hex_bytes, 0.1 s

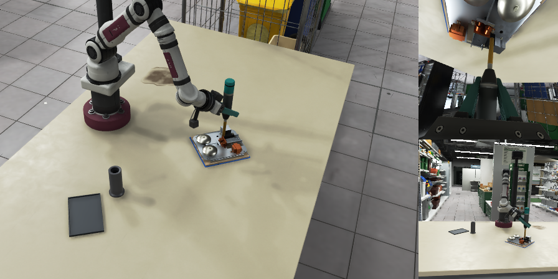R 140 931 1273, 63 58 51, -63 0 78, 33. Camera 1820, 4 64 77, 100 -7 0

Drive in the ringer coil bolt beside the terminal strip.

7F58007F1800800800FFF
